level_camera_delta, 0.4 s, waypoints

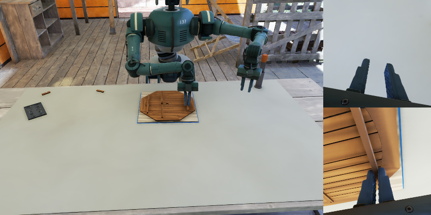R 133 749 1166, 0 95 -32, 100 0 0, 6. L 437 652 1151, 0 100 0, -86 0 52, 28. Base. Camera 793, -1 55 83, 100 1 0

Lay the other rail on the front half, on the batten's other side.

R500504500500500500494 B500500500
